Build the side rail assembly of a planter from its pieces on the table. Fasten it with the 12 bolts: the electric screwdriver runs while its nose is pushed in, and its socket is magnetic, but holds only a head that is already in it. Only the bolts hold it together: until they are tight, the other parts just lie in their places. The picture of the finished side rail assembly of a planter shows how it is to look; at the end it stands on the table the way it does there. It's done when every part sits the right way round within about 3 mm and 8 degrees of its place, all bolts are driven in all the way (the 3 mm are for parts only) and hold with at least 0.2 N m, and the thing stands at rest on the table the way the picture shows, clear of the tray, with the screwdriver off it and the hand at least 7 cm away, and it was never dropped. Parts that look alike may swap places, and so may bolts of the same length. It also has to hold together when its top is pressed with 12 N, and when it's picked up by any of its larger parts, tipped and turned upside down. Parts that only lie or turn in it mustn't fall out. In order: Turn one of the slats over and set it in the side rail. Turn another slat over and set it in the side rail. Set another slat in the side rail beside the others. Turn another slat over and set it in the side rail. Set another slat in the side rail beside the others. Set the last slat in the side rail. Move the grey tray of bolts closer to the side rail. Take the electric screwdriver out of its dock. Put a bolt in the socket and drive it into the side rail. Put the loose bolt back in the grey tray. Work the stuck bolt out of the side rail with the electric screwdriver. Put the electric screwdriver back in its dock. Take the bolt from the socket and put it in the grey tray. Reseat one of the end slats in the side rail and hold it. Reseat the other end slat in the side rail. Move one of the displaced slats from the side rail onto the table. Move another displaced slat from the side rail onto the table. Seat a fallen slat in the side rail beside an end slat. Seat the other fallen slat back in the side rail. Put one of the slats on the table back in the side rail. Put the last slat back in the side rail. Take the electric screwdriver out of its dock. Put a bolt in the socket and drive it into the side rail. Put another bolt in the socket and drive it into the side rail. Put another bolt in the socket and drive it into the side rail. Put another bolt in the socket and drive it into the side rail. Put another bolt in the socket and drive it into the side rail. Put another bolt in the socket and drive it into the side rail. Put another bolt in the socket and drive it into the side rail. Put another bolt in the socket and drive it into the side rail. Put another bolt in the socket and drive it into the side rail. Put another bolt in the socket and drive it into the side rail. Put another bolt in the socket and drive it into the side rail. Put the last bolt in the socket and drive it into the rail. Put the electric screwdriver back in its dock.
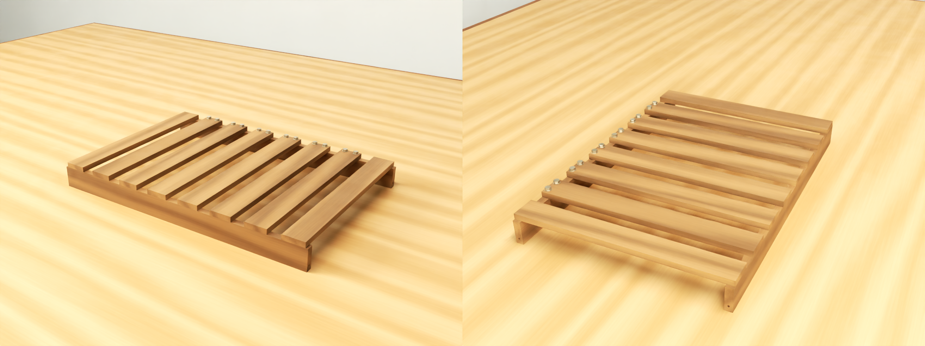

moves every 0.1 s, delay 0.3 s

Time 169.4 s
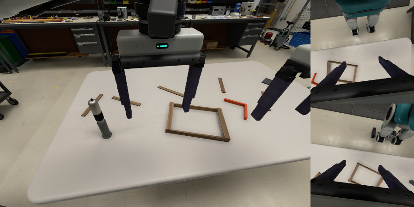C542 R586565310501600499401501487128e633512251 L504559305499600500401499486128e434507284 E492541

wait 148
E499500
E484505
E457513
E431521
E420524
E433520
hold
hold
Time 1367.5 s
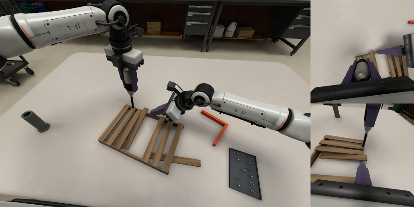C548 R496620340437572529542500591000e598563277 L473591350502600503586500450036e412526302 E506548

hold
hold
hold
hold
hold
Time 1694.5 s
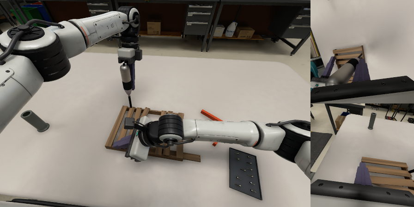C548 R461618299428568513518500598000e583571281 L473596356495596474517527595000e442530307 E506548

hold
hold
hold
hold
hold
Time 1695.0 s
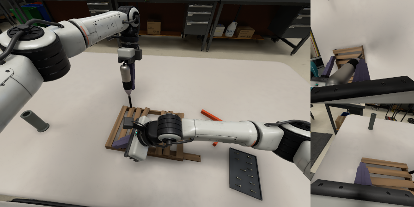C548 R461618299428568513518500598000e582571281 L473596355495596474517527595000e442530307 E506548

hold
hold
hold
hold
hold
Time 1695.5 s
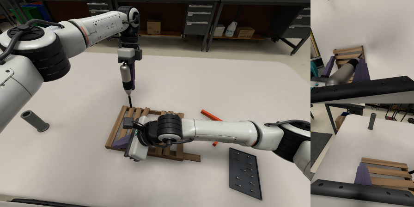C548 R461618299428569513518500598000e582571281 L473596355495596474517527595000e442530307 E506548

hold
hold
hold
hold
hold
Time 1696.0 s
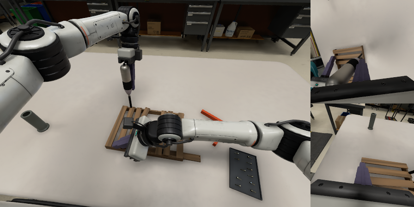C548 R461618299428569513518500598000e582571281 L473596355495596474517527595000e442530307 E506548

hold
hold
hold
hold
hold
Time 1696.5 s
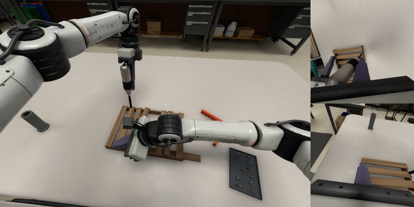C548 R461618299428568513518500598000e582571281 L473596355495596474517527595000e442530307 E506548

hold
hold
hold
hold
hold
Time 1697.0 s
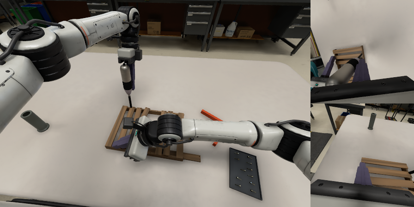C548 R461618299428568513518500598000e582571281 L473596355495596474517527595000e442530307 E506548

hold
hold
hold
hold
hold
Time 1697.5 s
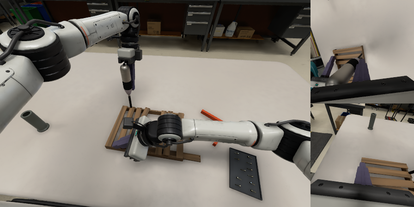C548 R461618299428568513518500598000e582571281 L473596355495596474517527595000e442530307 E506548

hold
hold
hold
hold
hold
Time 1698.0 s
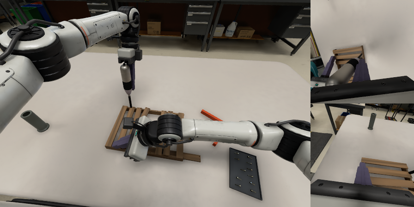C548 R461618299428568513518500598000e582571281 L473596355495596474517527595000e442530307 E506548

L500500501
hold
L501499501501500500500
L501499501
L501498502501500500500
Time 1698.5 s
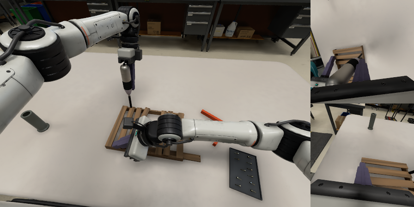C548 R461618299428568513518500598000e582571281 L473596356495596474517527595000e442530307 E506548

L501499502501500500500
L501499502
L501499501501500499500
L501499501
hold
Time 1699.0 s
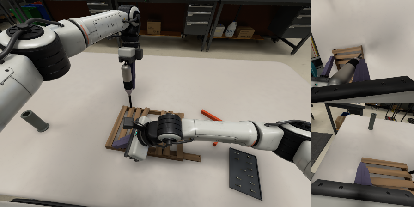C548 R461618299428568513518500598000e582571281 L473595356495597475517525595000e442529307 E506548

hold
hold
hold
hold
hold
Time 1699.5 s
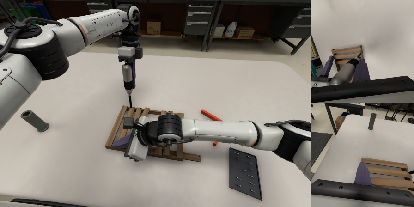C548 R461618299428568513518500598000e582571281 L473595357495597476518524595000e441529307 E506548

hold
hold
hold
hold
hold
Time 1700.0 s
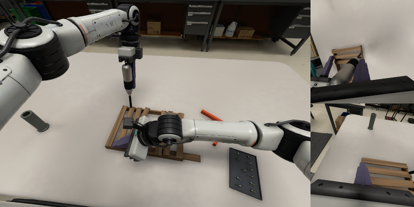C548 R461618299428568513518500598000e582571281 L473595357495597476518524595000e441529307 E506548

hold
hold
hold
hold
hold
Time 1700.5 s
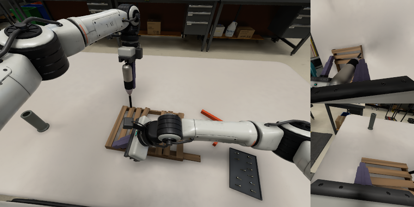C548 R461618299428568513518500598000e582571281 L473595357495597476518524595000e441529307 E506548

hold
hold
hold
hold
hold
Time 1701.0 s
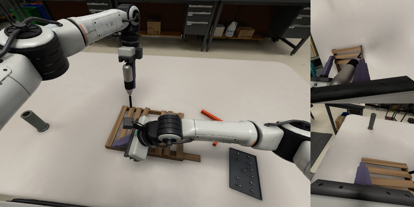C548 R461618299428568513518500598000e582571281 L473595357495597476518524595000e441529307 E506548

hold
hold
hold
hold
hold
